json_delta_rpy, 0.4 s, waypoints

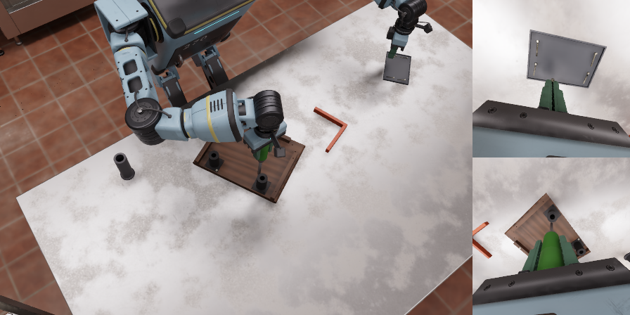R 571 -120 959, 0 0 -100, -1 -100 0, 33. L 457 608 805, 3 -2 -100, 59 -81 3, 2. Base. Camera 986 -524 1961, -39 29 -88, 59 81 1

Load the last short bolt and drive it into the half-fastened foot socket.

{"right": {"position": {"x": -0.5, "y": 0.2, "z": 1.1}, "grip": 0.00}, "left": {"position": {"x": -4.7, "y": -93.1, "z": 14.9}, "rotation": {"roll": -4.6, "pitch": -14.6, "yaw": -16.9}, "grip": 0.00}, "base": {"forward": -0.2, "left": 0.1, "turn_left": 0.0}}
